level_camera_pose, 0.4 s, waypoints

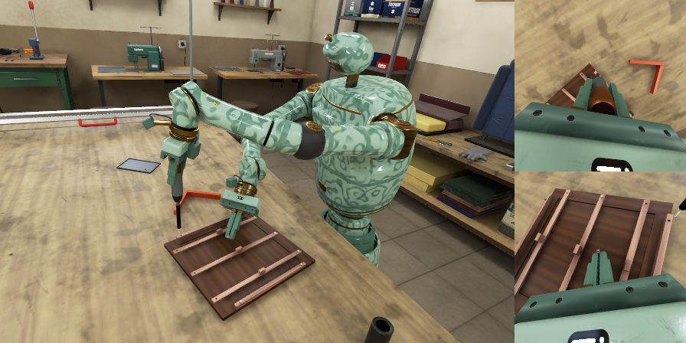R -32 566 704, -25 70 -67, -94 0 35, 2. L -184 388 704, -20 98 5, 23 0 97, 30. Base. Camera 598, 4 45 89, 100 -8 0
R492641426475570433406500535002 L454597426480598505523500597030 B500500500

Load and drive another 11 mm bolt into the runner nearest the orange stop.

R492641426475570433406500535000 L455598426480598505523500597000
